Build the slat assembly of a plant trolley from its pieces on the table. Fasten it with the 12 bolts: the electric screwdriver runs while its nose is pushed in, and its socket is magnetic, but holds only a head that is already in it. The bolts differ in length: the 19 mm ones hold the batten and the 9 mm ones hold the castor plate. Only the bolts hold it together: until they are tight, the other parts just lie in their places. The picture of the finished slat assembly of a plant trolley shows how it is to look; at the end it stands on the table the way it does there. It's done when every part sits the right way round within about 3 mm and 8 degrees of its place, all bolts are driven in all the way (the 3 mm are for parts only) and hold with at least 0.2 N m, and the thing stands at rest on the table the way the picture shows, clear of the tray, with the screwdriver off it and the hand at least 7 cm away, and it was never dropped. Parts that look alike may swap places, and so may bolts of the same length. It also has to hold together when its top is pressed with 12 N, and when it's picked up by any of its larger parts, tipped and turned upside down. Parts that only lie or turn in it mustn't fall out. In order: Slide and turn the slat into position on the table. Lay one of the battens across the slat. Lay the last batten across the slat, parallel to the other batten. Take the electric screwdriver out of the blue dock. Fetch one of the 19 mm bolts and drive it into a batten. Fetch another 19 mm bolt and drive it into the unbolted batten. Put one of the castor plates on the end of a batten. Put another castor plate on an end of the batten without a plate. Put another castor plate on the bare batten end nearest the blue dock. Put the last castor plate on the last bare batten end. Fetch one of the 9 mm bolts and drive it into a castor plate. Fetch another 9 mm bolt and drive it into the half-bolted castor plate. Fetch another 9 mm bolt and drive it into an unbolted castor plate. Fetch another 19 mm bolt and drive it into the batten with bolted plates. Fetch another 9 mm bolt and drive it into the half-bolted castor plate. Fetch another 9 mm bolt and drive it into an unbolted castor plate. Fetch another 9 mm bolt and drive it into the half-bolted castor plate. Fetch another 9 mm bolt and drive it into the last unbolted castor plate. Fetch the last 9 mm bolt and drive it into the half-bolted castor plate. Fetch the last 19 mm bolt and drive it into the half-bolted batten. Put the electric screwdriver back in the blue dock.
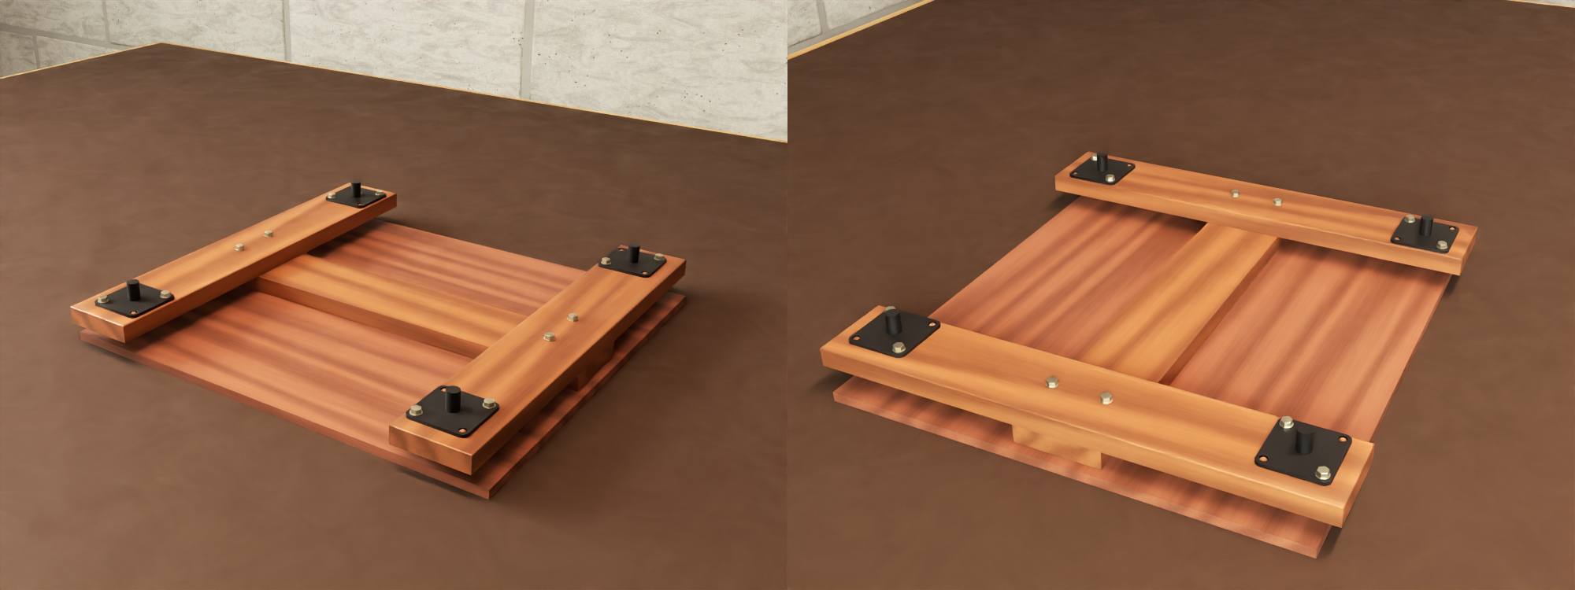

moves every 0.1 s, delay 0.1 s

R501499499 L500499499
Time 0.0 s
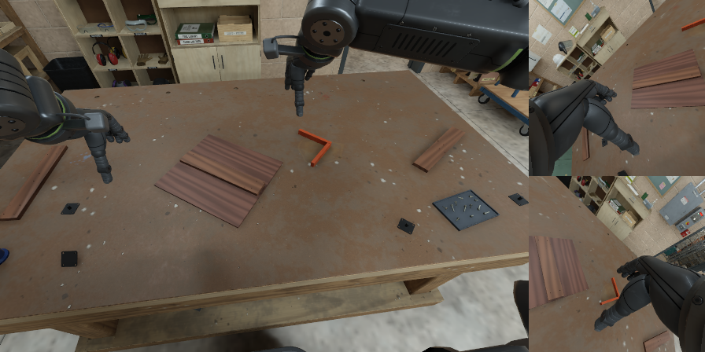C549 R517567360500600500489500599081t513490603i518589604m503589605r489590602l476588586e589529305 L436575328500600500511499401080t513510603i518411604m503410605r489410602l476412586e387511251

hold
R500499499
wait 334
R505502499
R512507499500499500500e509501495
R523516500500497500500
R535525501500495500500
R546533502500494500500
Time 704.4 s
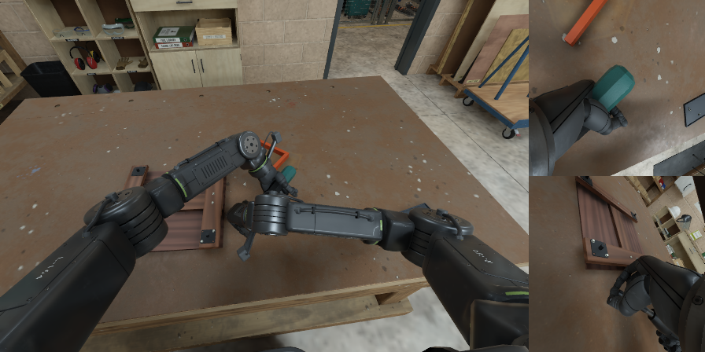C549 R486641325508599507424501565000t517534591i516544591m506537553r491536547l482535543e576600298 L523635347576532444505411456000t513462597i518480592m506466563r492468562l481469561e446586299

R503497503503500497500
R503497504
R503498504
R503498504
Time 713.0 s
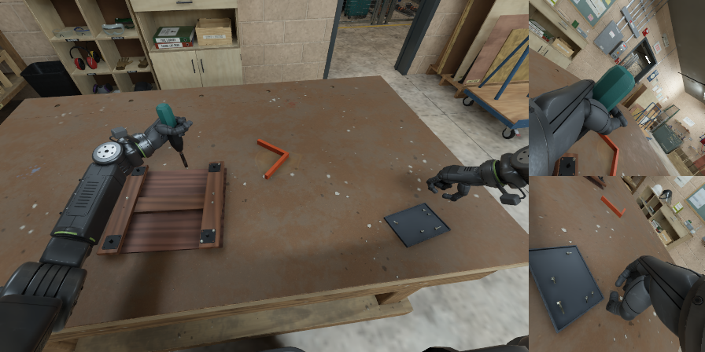C549 R620634347499600500428500569004t514527591i515551592m505536562r492534555l482532550e624565265 L455597381599498511511507401000t513462597i518480592m506466563r492468562l481469561e413604277

L544503501
L540503500
L528505500
L516507500
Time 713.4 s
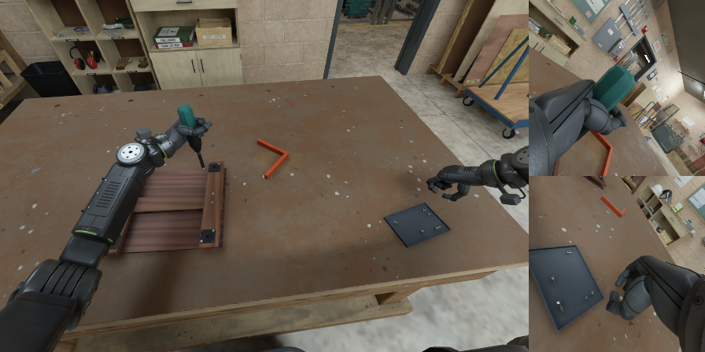C549 R620634347499600499428500569004t514527591i515551592m505536562r492534555l482532550e624565264 L468598381599498511511507401000t513462597i518480593m506466563r492468562l481469561e418606278

L508508500
hold
hold
Li503517482
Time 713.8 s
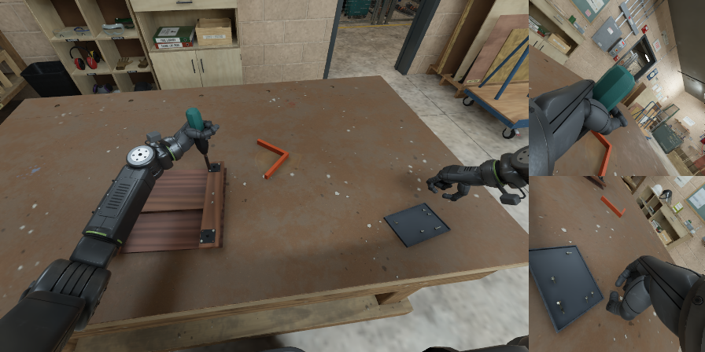C549 R620634347499600500428500569004t514527591i515551592m505536562r492534555l482532550e624565264 L471601382599498511511507401000t513462597i519480592m506466563r492468562l481469561e421607279

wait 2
L499498498i504518481
L499499498
L498502499
L497505500
L497508500
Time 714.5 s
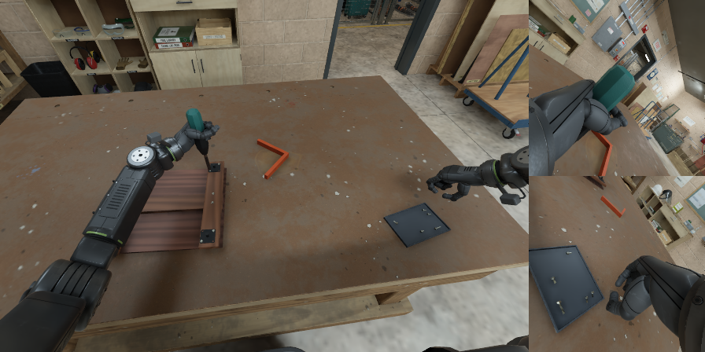C549 R620634347499600500428500569004t514527591i515551592m505536562r492534555l482532550e624565265 L471601382599498511511507401000t513462597i518480593m506466563r492468562l481469561e421607279

L498510500
L498509500
L499506500i503517482
hold
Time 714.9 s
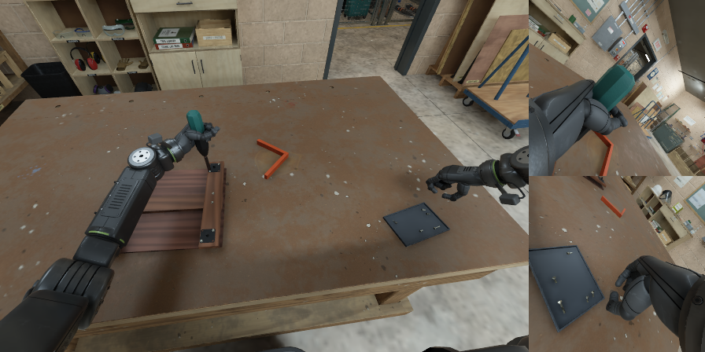C549 R620634347499600500428500569004t514527591i515551592m505536562r492534555l482532550e623565266 L470602383599499511511507401000t514462597i519480592m506466563r492468562l481469561e421607280

Lt503483491i503514487
hold
L499504500t503483492i504515486
Lt504485493i504516484
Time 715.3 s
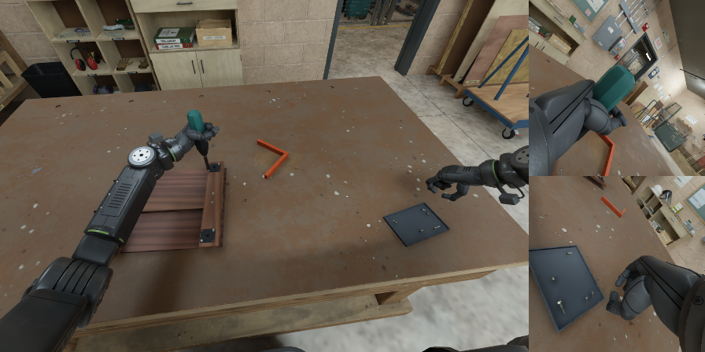C549 R620634347499600500428500569004t514527591i515551592m505536562r492534555l482532550e623565266 L470603383599501511511507401000t512461596i518479594m506466563r492468562l481469561e421607280

L498503499t504485494
Li504517483
Li504516485
hold
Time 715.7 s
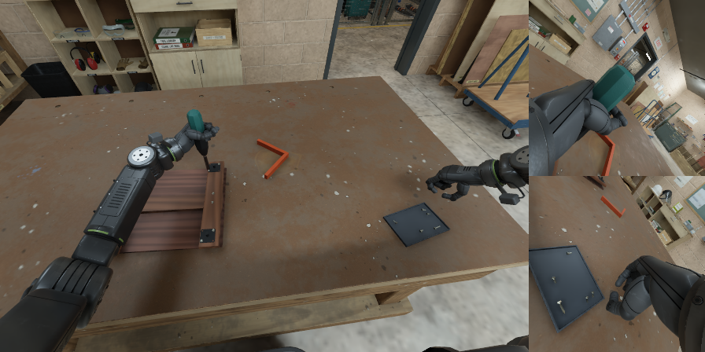C549 R620634347499600500428500569004t514527591i515551592m505536562r492534555l482532550e624565265 L470603383599500511511507401000t512461596i518479593m506466563r492468563l481469561e421607280

L499504498i504516484
Lt504484493i504517483
L500504498
Li504516485
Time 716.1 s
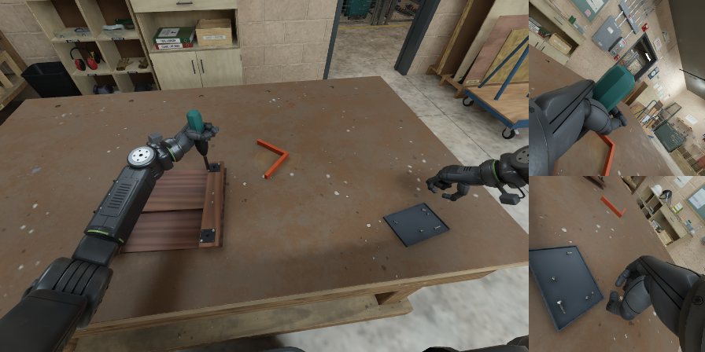C549 R620634347499600500428500569004t514527591i515551592m505536562r492534555l482532550e624565265 L470603383599500511511507401000t512461597i518479594m506467563r492468563l481469561e421607280

hold
L500504499
L500504500i504517483
hold
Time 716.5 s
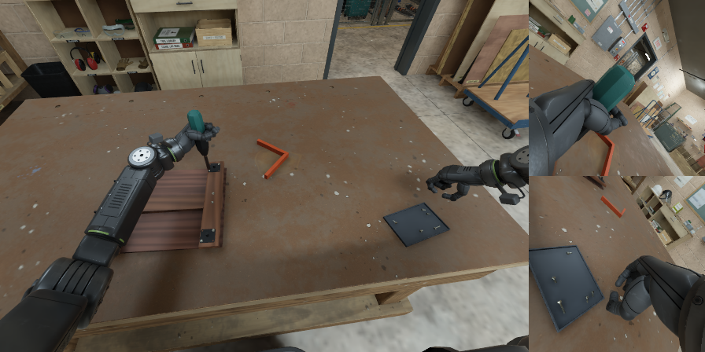C549 R620634347499600500428500569004t514527591i515551592m505536562r492534555l482532550e623565266 L471602383599500511511507401000t512461596i518478594m506467563r492468563l481469561e421607280

L498504501
hold
L498503500i504516484
hold
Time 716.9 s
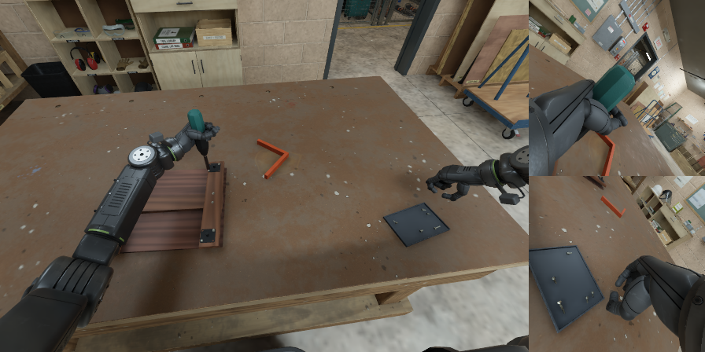C549 R620634347499600500428500569004t514527591i515551592m505536562r492534555l482532550e624565266 L471603383599501511511507401000t512461596i518479593m506467563r492468563l481469561e421606281

L497503498i504516485
L497504498
L497504497
L498504497i504518482
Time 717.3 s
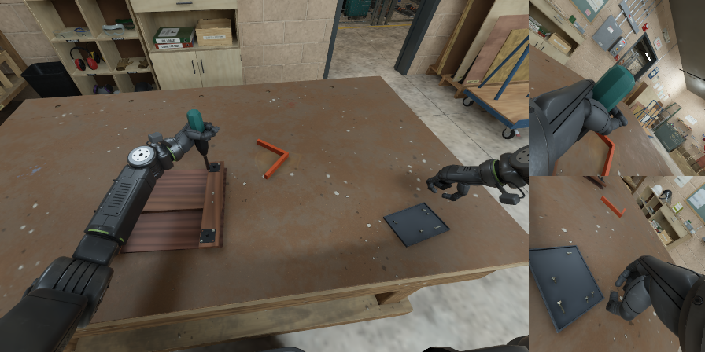C549 R620634347499600500428500569004t514527591i515551592m505536562r492534555l482532550e624565265 L470602383599500511511507401000t512461596i518478595m506467563r492468563l481469561e421607280

L499504497
L500504497
Li504517484
hold
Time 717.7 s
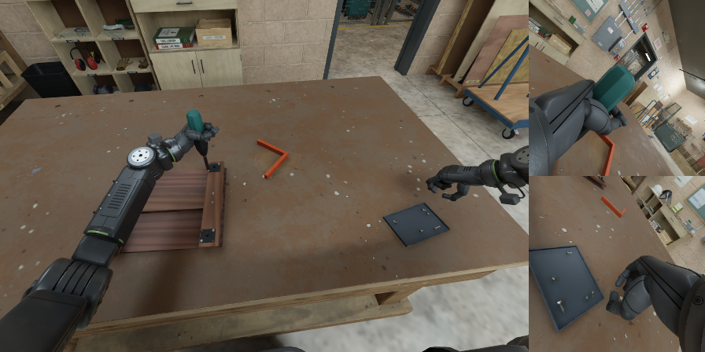C549 R620634347499600500428500569004t514527591i515551592m505536562r492534555l482532550e624565265 L470603382599500511511507401000t512461596i518478594m506467564r492468563l481469561e421607280

hold
Li504518482
hold
Li504517483
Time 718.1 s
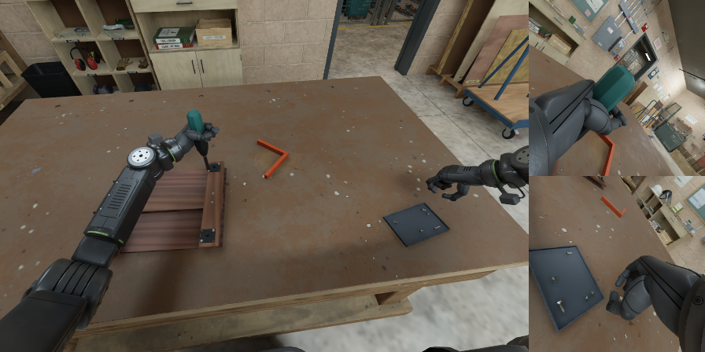C549 R620634347499600500428500569004t514527591i515551592m505536562r492534555l482532550e624565265 L470603382599501511511507401000t512461596i518478594m506467564r492468563l481469561e421607280

hold
Li504516484
L500504499
L501504499i504516485
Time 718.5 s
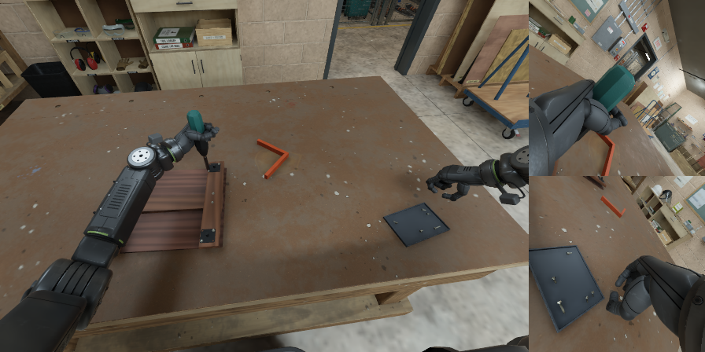C549 R620634347499600500428500569004t514527591i515551592m505536562r492534555l482532550e624565265 L470603382599500511511507401000t512461596i518479593m506467564r492468563l481469561e421607280

L501504500
hold
L500504501i504517483
L499504502
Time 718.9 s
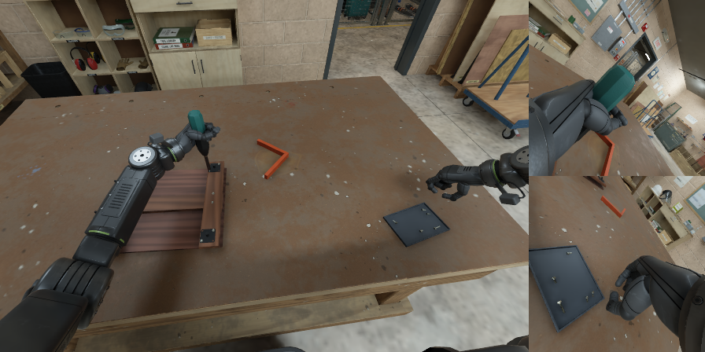C549 R620634347499600500428500569004t514527591i515551592m505536562r492534555l482532550e624565265 L471603383599500511511507401000t512461596i518478594m506467564r492468563l481469561e421607280

L497504502
L497504501
L497504500i504516484
L496504499i504516485
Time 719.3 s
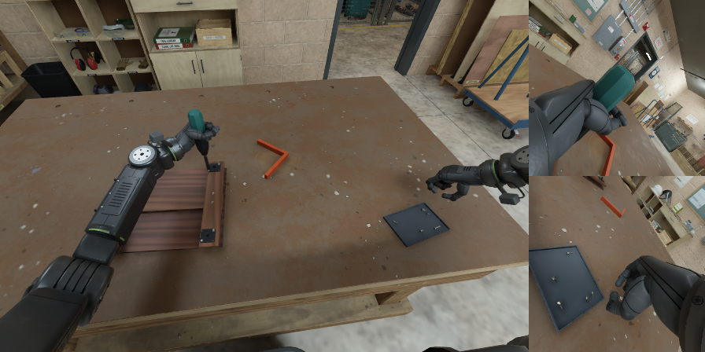C549 R620634347499600500428500569004t514527591i515551592m505536562r492534555l482532550e624565266 L471603383599501511511507401000t512461596i518479593m506467564r492468563l481469561e422606281

L496504498
L496504496
L498504495i504517483
L499504495
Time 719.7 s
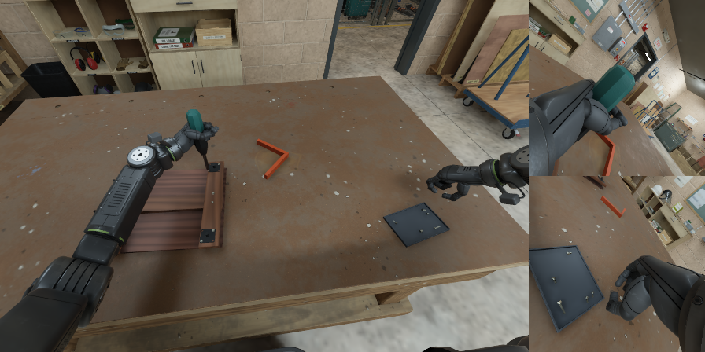C549 R620634347499600500428500569004t514527591i515551592m505536562r492534555l482532550e624565265 L470603383599500511511507401000t512461596i518478594m506467564r492468563l481469561e421607281

L500504496
L501504496i504516485
L502504498
L503504499
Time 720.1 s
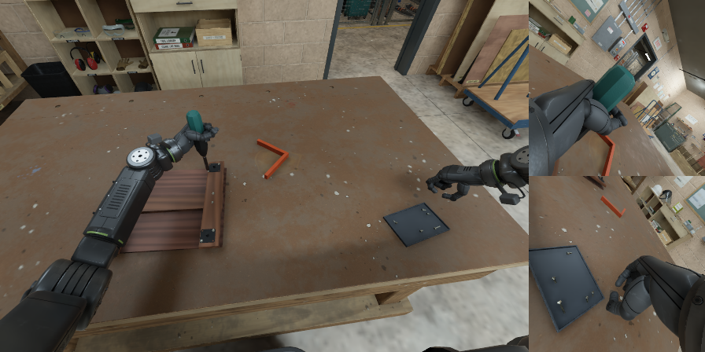C549 R620634347499600500428500569004t514527591i515551592m505536562r492534555l482532550e624565265 L470603382599501511511508401000t512461596i518478594m506467564r492468563l481469561e421607280

L503504500i504517483
L502504501
L501504501
Li504516485
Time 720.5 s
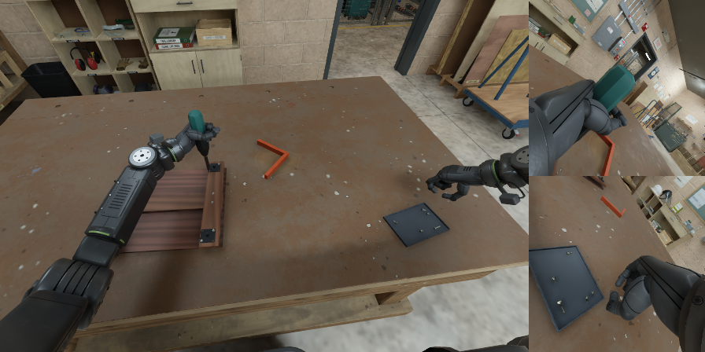C549 R620634347499600500428500569004t514527591i515551592m505536562r492534555l482532550e624565265 L471603383599501511511507401000t512461596i518479594m506467564r492468563l481469561e421607280

hold
hold
Li504517484
hold
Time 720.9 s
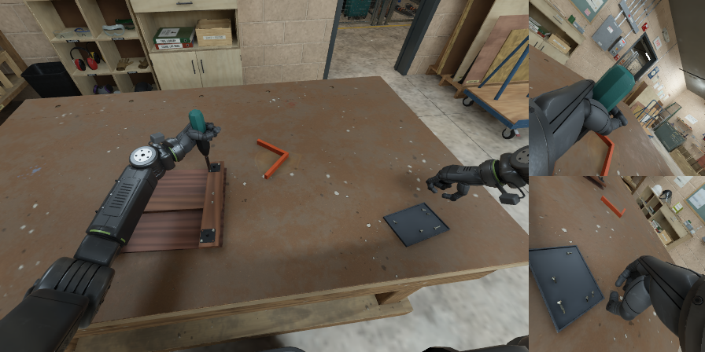C549 R620634347499600500428500569004t514527591i515551592m505536562r492534555l482532550e624565266 L471603383599500511511507401000t512461596i518478594m506467564r492468563l481469561e422607280

L499504499i504517483e536514500
L499504500
L499504501
L498504501i504516485
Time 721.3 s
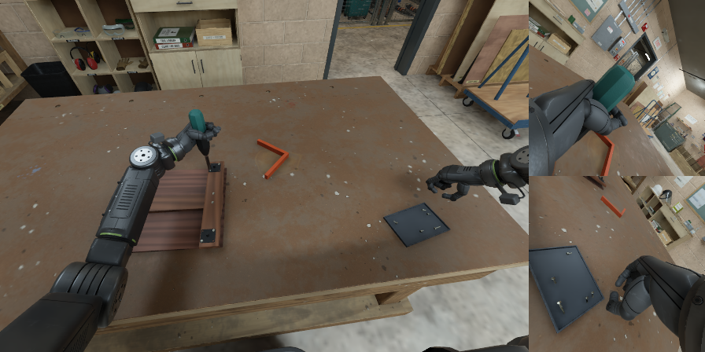C549 R620634347499600500428500569004t514527591i515551592m505536562r492534555l482532550e624565265 L471603383599500511511507401000t512461596i518478594m506467564r492468563l481469562e427609280

hold
L496503500
L496504500i504517484
L496504499
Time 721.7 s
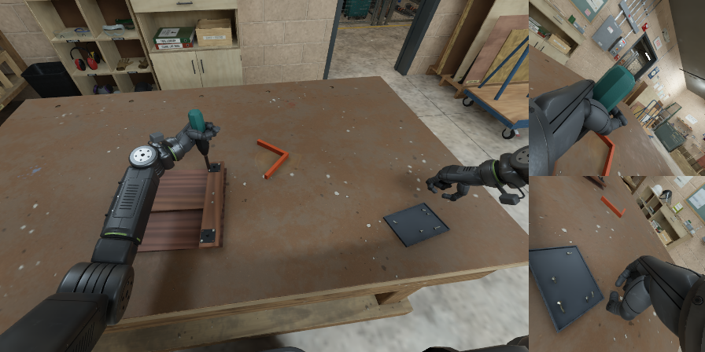C549 R620634347499600500428500569004t514527591i515551592m505536562r492534555l482532550e624565265 L471603383599501511511507401000t512461596i518478594m506467564r492468563l481469561e430610281

L496504498
L496504497i504518483
L496504496
L497504495
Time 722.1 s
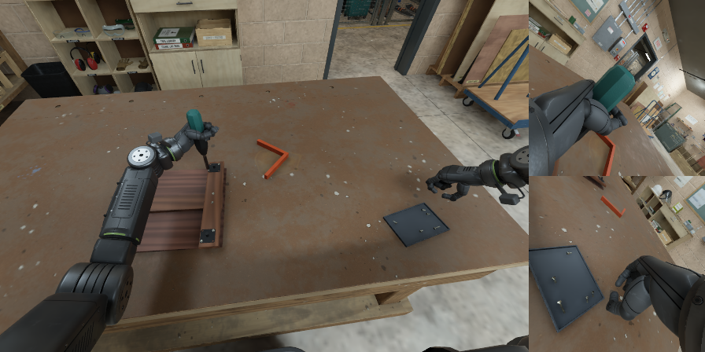C549 R620634347499600500428500569004t514527591i515551592m505536562r492534555l482532550e623565265 L470603383599500511511507401000t512461596i518477595m506467564r492468563l481469562e429610280

L499504495i505518482
L500504495
L502503495
L503503496i504516485
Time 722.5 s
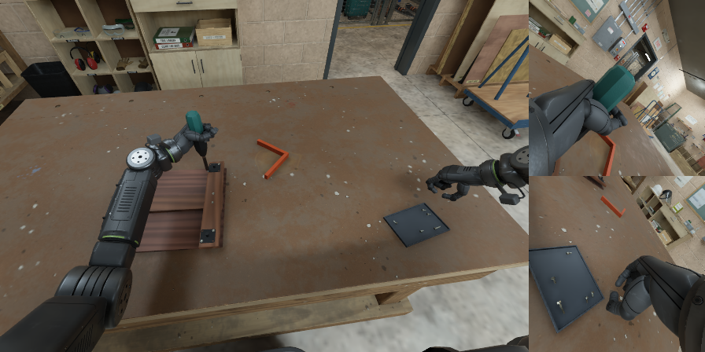C549 R620634347499600500428500569004t514527591i515551592m505536562r492534555l482532550e624565265 L470603382599500511511507401000t512461596i518478594m506467564r492468563l481469562e429610279

L503504497
L504504498
L503504500i504517484
L503504501
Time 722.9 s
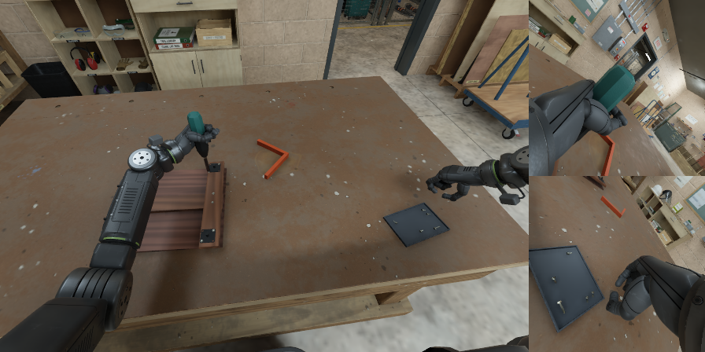C549 R620634347499600500428500569004t514527591i515551592m505536562r492534555l482532550e624565265 L471603382599501511511507401000t512461596i518478594m506467564r492468563l481469562e429611279

L502504503
hold
L500504502
hold
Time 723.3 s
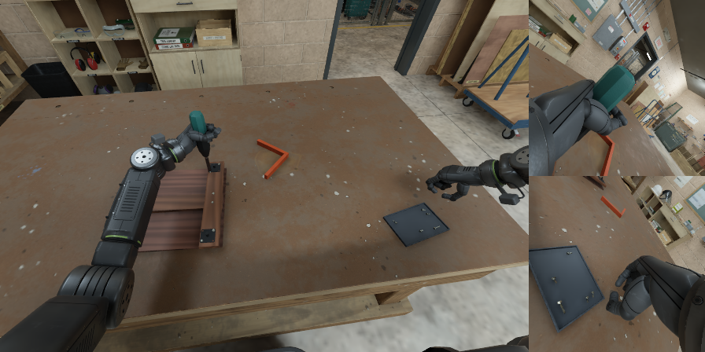C549 R620634347499600500428500569004t514527591i515551592m505536562r492534555l482532550e624565266 L472603383599501512512506401000t512461596i518478595m506467564r492468563l481469561e430611280

hold
hold
hold
Li504516485
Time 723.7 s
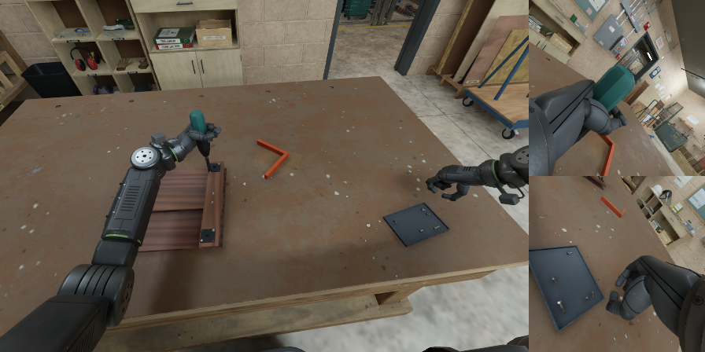C549 R620634347499600500428500569004t514527591i515551592m505536562r492534555l482532550e624565266 L472603383599501512512506401000t512461596i518478594m506467564r492468563l481469562e430610280

hold
L499504497
L499504496i504517483
L499504496
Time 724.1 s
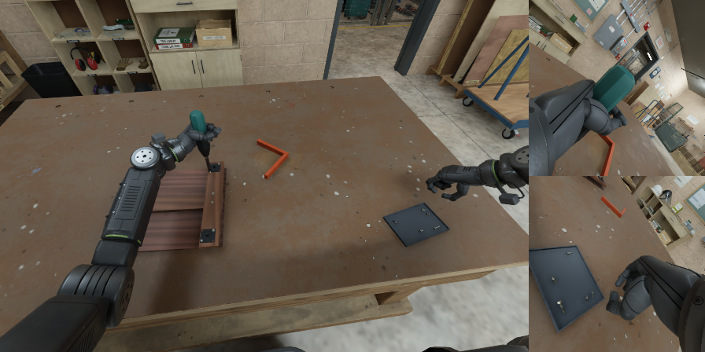C549 R620634347499600500428500569004t514527591i515551592m505536562r492534555l482532550e623565266 L472603383599501512512506401000t512461596i518478594m506467564r492468563l481469562e430610280

Li504517484
Li504516485
L499505498501501498500
Li504518483
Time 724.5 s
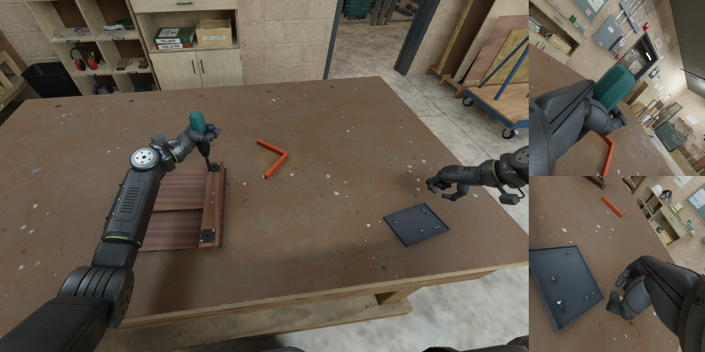C549 R620634347499600500428500569004t514527591i515551592m505536562r492534555l482532550e624565266 L472603382599501512512507401000t512461596i518478595m506467564r492468563l481469562e430611279

hold
hold
hold
hold
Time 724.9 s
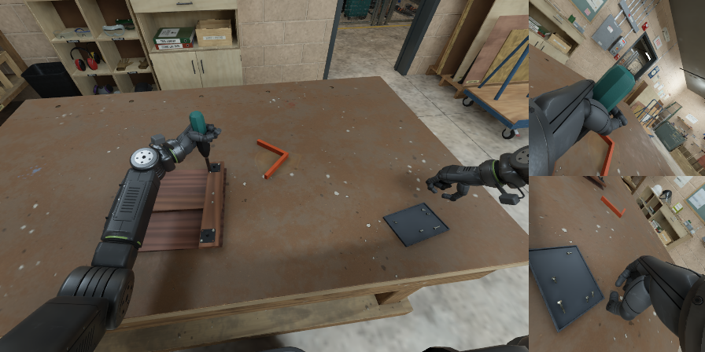C549 R620634347499600500428500569004t514527591i515551592m505536562r492534555l482532550e623565266 L472603382599501511511507401000t512461596i518477595m506467564r492468563l481469562e430611279

hold
hold
hold
hold
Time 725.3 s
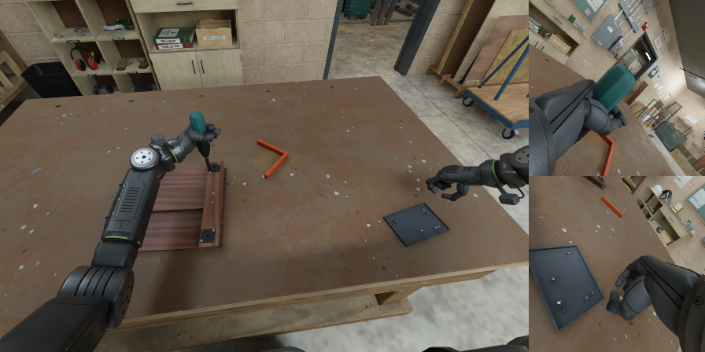C549 R620634347499600500428500569004t514527591i515551592m505536562r492534555l482532550e623565266 L472603382599501511511507401000t512461596i518478594m506467564r492468563l481469562e430611279

hold
Li504517484
hold
hold
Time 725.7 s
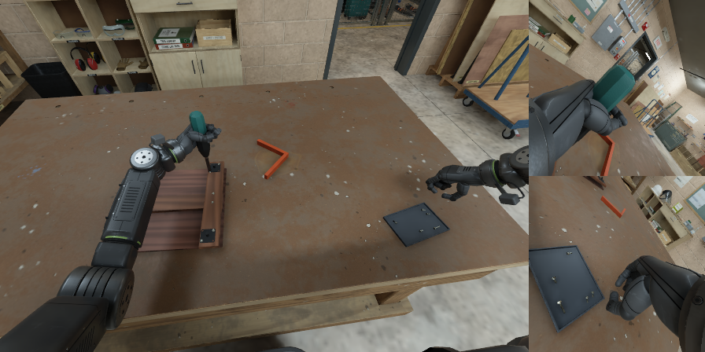C549 R620634347499600500428500569004t514527591i515551592m505536562r492534555l482532550e623565266 L472603382599501511511507401000t512462596i518478594m506467564r492468563l481469562e430611279

Li505518483
hold
hold
Li505518482
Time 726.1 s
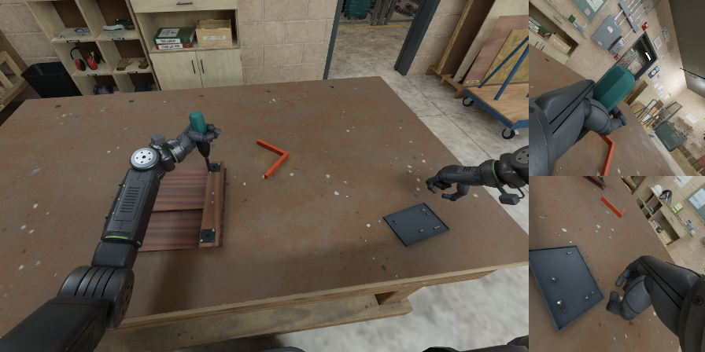C549 R620634347499600500428500569004t514527591i515551592m505536562r492534555l482532550e623565266 L472603382599501511511507401000t512462596i518477595m506467564r492468563l481469562e430611279

hold
hold
Li504517484
hold
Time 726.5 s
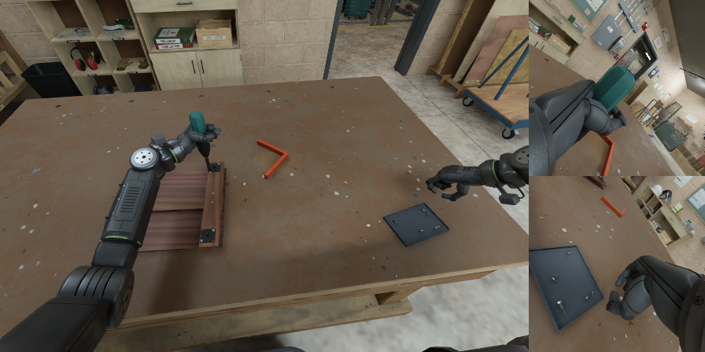C549 R620634347499600500428500569004t514527591i515551592m505536562r492534555l482532550e623565266 L472603382599501511511507401000t512462596i518478594m506467564r492468563l481469562e430611279

hold
hold
Le521505501
hold
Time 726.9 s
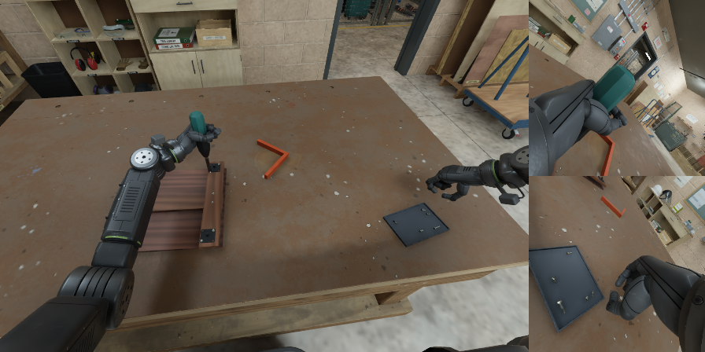C549 R620634347499600500428500569004t514527591i515551592m505536562r492534555l482532550e623565266 L472603382599501511511507401000t512462596i518477595m506467564r492468563l481469562e430611279

hold
hold
hold
hold
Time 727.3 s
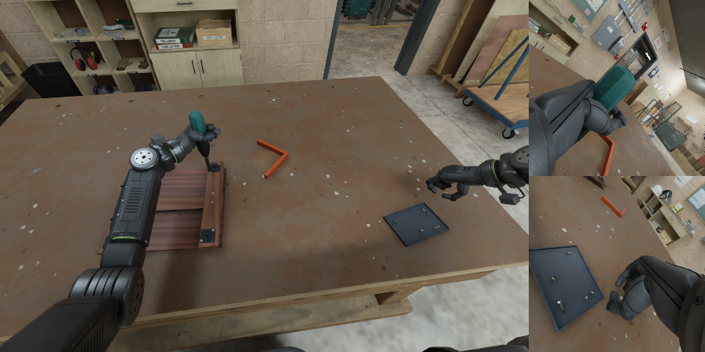C549 R620634347499600500428500569004t514527591i515551592m505536562r492534555l482532550e623565266 L471603382599501511511507401000t512462596i518478594m506467564r492468563l481469562e434612280

hold
hold
hold
hold
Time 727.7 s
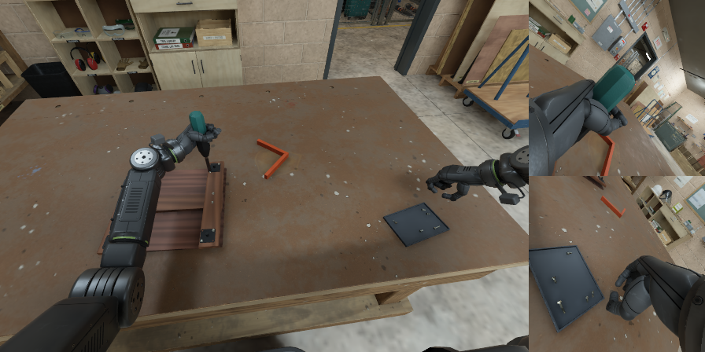C549 R620634347499600500428500569004t514527591i515551592m505536562r492534555l482532550e623565266 L472603382599501511511507401000t512462597i518478594m506467564r492468563l481469562e434612280

hold
hold
hold
hold
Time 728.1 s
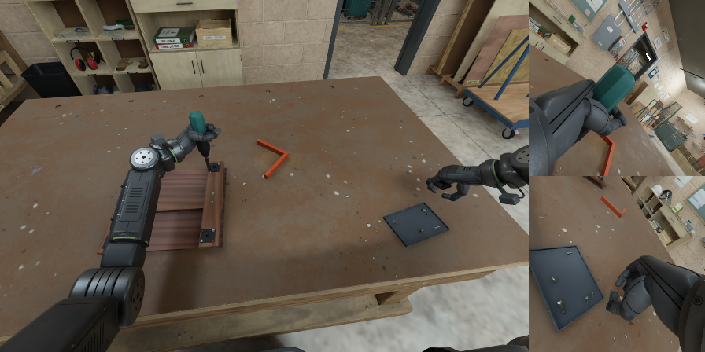C549 R620634347499600500428500569004t514527591i515551592m505536562r492534555l482532550e623565266 L472603382599501511511507401000t512462597i518478594m506467564r492468563l481469562e434612280

Li504516485
hold
Le509501501
L499503499i504517484
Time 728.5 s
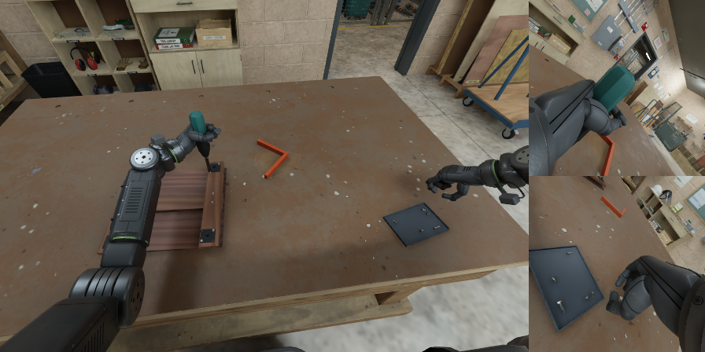C549 R620634347499600500428500569004t514527591i515551592m505536562r492534555l482532550e623565266 L471603382599501511511507401000t512462597i518478594m506467564r492468563l481469562e434612280

L499501499e504500500
L499500499
L499499499i504518483e495499500
L499499499
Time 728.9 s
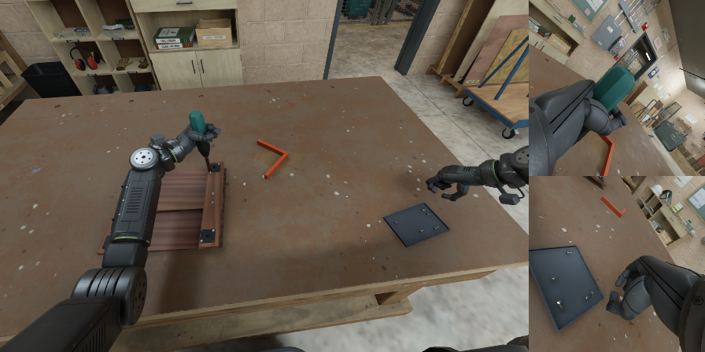C549 R620634347499600500428500569004t514527591i515551592m505536562r492534555l482532550e624565265 L471603382599501511511507401000t512462596i518477595m506467564r492468563l481469562e435612279

hold
Li505519482
hold
hold
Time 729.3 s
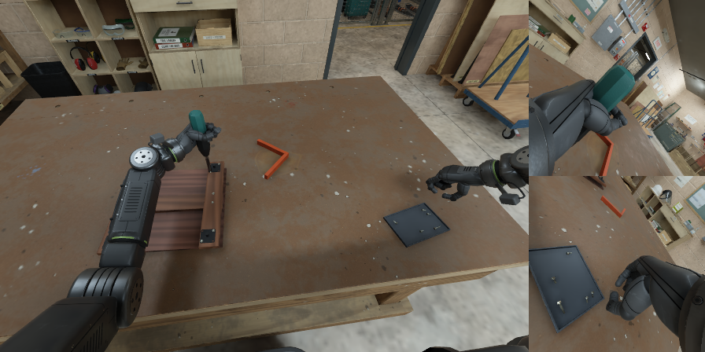C549 R620634347499600500428500569004t514527591i515551592m505536562r492534555l482532550e624565265 L472602382599500511511507401000t512462596i518477595m506467564r492468563l481469562e434612279

Li505519481
hold
hold
Li504518483
